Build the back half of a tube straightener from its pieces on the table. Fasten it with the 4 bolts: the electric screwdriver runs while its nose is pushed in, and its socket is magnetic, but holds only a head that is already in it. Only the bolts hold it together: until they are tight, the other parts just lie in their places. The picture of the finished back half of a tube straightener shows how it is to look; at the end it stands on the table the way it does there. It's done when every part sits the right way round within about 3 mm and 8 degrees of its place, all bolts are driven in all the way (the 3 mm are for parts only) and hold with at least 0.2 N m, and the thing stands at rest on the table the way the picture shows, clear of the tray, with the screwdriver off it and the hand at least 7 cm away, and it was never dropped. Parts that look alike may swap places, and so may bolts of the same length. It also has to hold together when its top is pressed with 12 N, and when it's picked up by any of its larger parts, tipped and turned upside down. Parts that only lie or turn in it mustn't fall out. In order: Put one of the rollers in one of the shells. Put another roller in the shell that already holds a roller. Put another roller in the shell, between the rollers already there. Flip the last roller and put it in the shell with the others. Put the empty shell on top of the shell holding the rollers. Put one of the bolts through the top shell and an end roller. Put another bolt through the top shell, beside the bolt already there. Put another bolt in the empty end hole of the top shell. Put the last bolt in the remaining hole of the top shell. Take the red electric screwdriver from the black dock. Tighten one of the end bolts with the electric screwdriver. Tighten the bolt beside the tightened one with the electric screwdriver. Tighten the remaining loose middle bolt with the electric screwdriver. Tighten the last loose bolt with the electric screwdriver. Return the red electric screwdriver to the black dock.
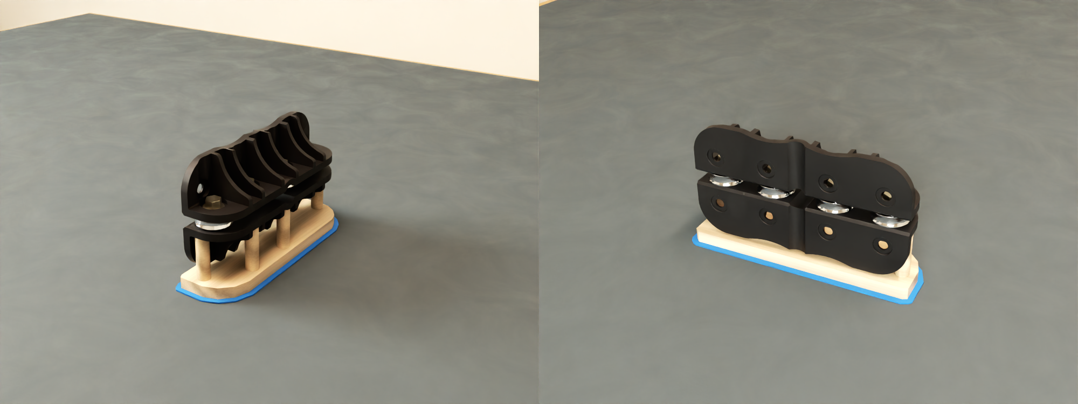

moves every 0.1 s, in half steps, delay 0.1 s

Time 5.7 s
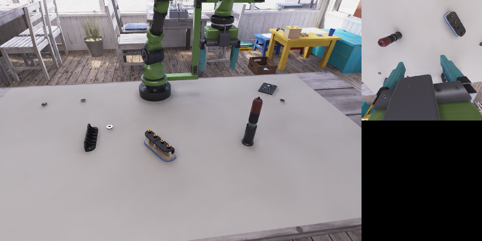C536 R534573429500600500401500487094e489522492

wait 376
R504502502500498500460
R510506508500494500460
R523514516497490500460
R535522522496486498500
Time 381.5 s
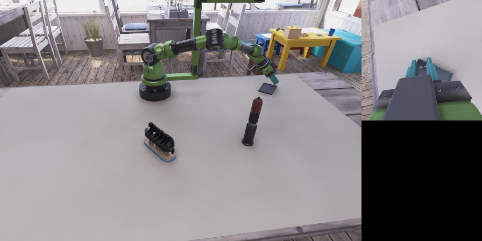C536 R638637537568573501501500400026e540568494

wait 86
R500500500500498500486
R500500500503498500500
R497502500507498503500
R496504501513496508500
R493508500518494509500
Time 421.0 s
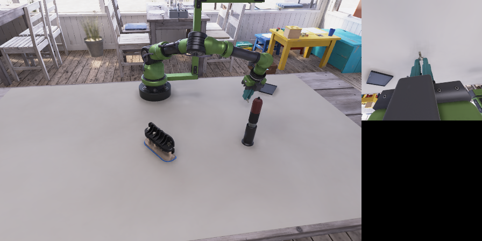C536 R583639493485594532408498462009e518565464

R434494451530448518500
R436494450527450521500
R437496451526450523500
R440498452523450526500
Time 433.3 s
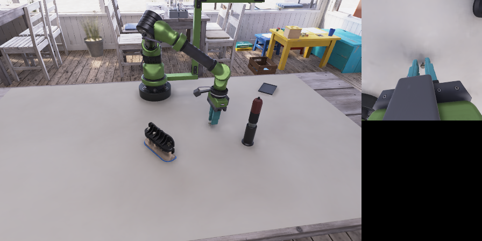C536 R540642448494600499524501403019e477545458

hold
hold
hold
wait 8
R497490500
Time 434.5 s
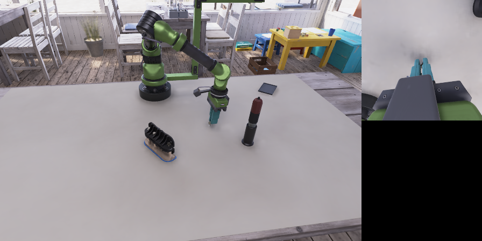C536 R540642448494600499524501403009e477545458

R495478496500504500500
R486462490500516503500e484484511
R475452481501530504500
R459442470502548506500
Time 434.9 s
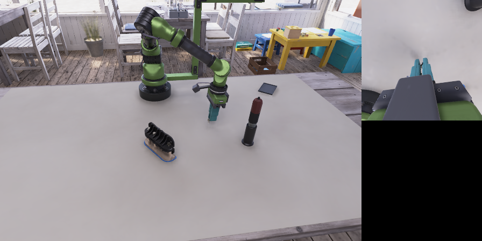C536 R537636447493600499517501401009e475543460

R449434462501562509500
R439432455501574512500
R432438452504582512500e476476524
R432452452505584511500
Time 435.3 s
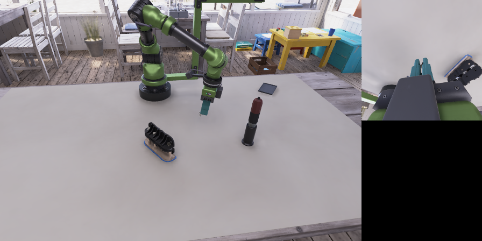C536 R524621437487599507461502408009e468535467

R434468454507586510500
R434484454507586510500
R434492451509584509500e476514487
R436496450509582506500
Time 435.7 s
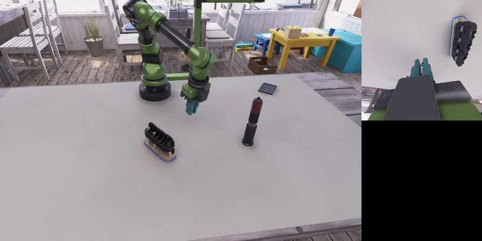C536 R512616428488598519418501443009e465535468

R437498451511582505500
R440502452511582502500
R441504454510582500500
R444500454510580500500e464522486
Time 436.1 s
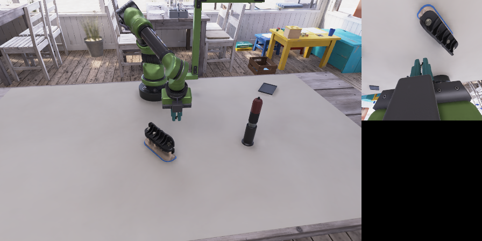C536 R498616418502595530400502500009e460539464

R445496453510578498500
R451498454509574496500
R455500456508566497500
R464508462505554497500
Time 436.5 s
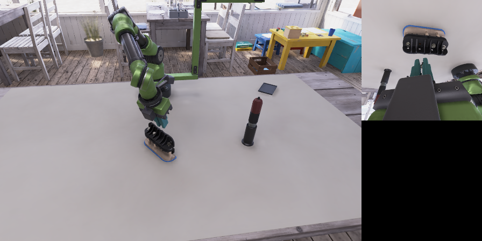C536 R487616408521593531416501554009e452543462

R471516472503542498500
R482530485503524498500
R492542496502510499500
R500542500
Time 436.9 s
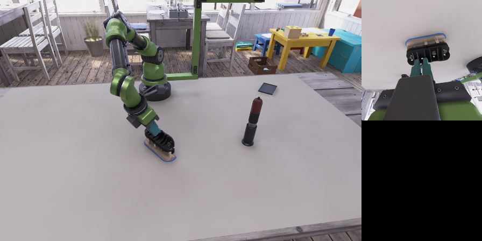C536 R482620403531591528433500574009e448547461

R504534502
R504520502
R501508502
hold
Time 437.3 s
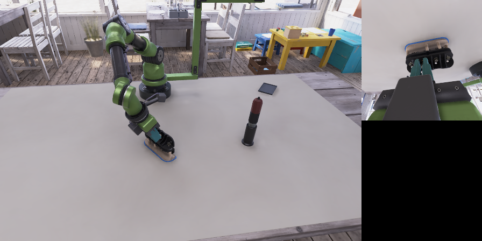C536 R482627403531591527433500574009e448549459

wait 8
R500502500
R501504502497500502500
R504508502
R507508503495500503500e493498505
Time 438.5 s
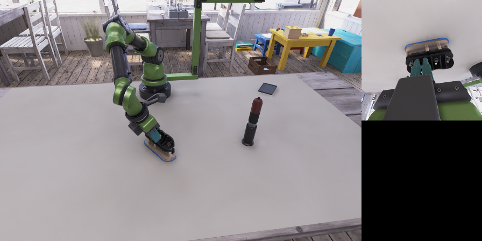C536 R482627404530592526433501574009e448548460

R507508503
hold
hold
hold
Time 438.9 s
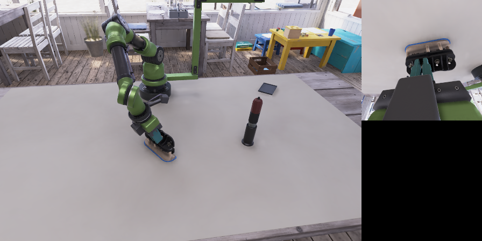C536 R483628404529593525433501574009e447548460

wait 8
R500500500497502500500
R500502500496504498500
R500502500
R501506502500502500500
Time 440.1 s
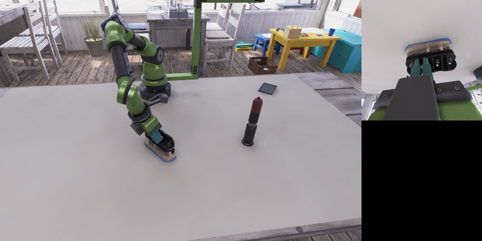C536 R483629404530593522434503575009e446548461

R501506502500502500500
hold
hold
hold
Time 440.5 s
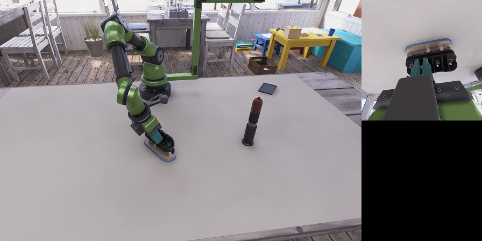C536 R483629404530593522435503576009e446548461

hold
hold
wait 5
R500502500500500500514
R500502500500500500504
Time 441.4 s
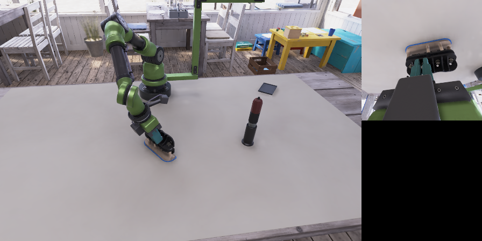C536 R483629404530593522435503576009e446548461

hold
hold
hold
hold
hold
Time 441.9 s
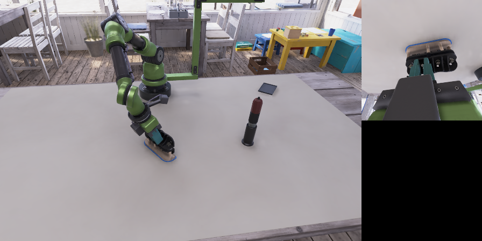C536 R483629404530593522435503576013e446548461

hold
hold
hold
hold
hold
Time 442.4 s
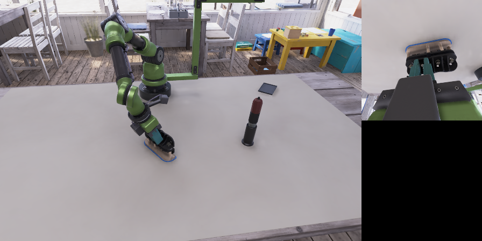C536 R483629404530593522435503576013e446548461

hold
hold
hold
hold
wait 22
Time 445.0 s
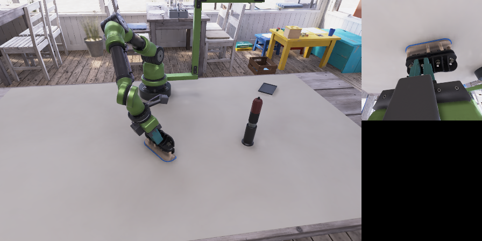C536 R483629404530593522435503576013e446548461

hold
hold
hold
hold
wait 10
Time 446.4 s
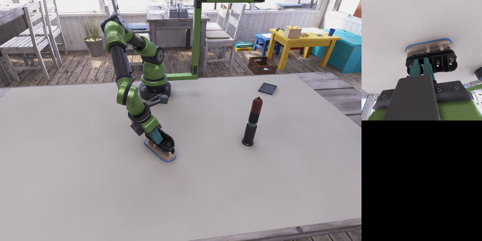C536 R483629404530593522435503576013e446548461

hold
hold
hold
hold
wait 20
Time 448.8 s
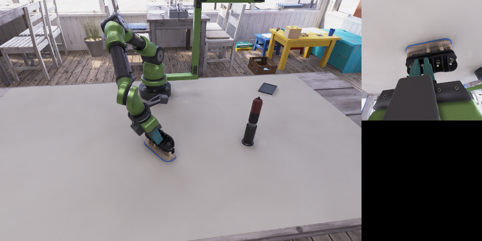C536 R483629404530593522435503576013e446548461

hold
hold
hold
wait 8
R500498500
